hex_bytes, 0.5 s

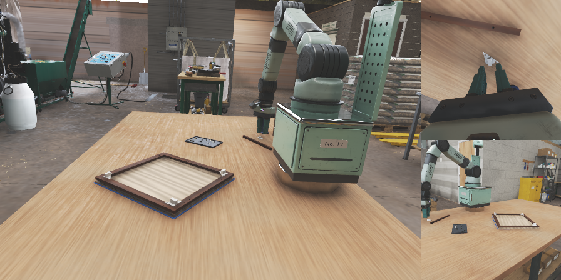R 278 358 1382, 0 100 0, -75 0 67, 24. Camera 396, 2 29 96, 100 -5 0

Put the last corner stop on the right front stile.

8178028F3801800817BFF
